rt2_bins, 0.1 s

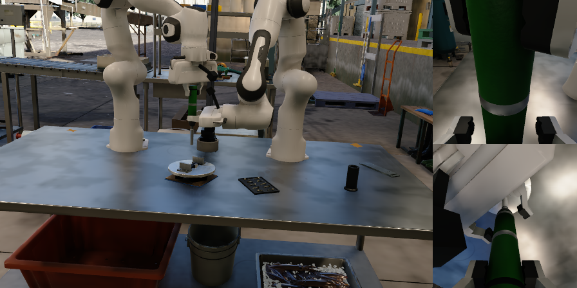R 401 -27 1083, 0 0 -100, 76 -64 0, 30. L 400 -27 996, -1 -100 -3, -100 1 0, 56. Camera 1883 149 1309, -96 -6 -27, -7 100 4

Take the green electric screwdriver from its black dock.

0 130 123 134 128 128 128 254 128 133 128 128 128 128 77
